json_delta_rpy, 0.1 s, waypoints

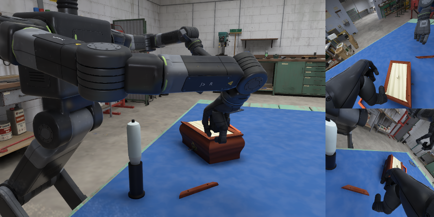R 497 -40 154, -1 0 -100, -60 80 1, 19, tips 17 23 106, 17 71 108, 6 43 74, -10 41 66, -21 40 59. L 390 332 279, -5 -26 -97, -98 18 0, 21, tips 17 -22 106, 17 -72 107, 6 -44 74, -10 -40 66, -21 -39 60. Base. Camera 593 -684 401, -35 91 -24, 93 35 -1

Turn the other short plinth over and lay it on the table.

{"right": {"position": {"x": 0.9, "y": 0.4, "z": -51.0}, "rotation": {"roll": -0.1, "pitch": -0.6, "yaw": 11.4}, "grip": 0.19, "thumb": {"thumb_x": -0.5, "thumb_y": 1.3, "thumb_z": -0.1}, "index": {"index_x": 0.0, "index_y": -0.5, "index_z": 0.0}, "middle": {"middle_x": 0.0, "middle_y": 0.0, "middle_z": 0.1}, "ring": {"ring_x": 0.0, "ring_y": 0.0, "ring_z": 0.1}, "little": {"little_x": 0.2, "little_y": 0.0, "little_z": 0.0}}, "left": {"position": {"x": -0.2, "y": -0.4, "z": 0.1}, "rotation": {"roll": 0.2, "pitch": 0.0, "yaw": 0.0}, "thumb": {"thumb_x": 0.1, "thumb_y": -0.4, "thumb_z": -0.5}, "index": {"index_x": -0.4, "index_y": 0.0, "index_z": -0.1}, "middle": {"middle_x": 0.0, "middle_y": 0.0, "middle_z": 0.1}, "ring": {"ring_x": 0.0, "ring_y": -0.3, "ring_z": -0.7}, "little": {"little_x": 0.2, "little_y": 0.0, "little_z": 0.1}}, "base": {"forward": 0.1, "left": -0.2, "turn_left": 0.0}}
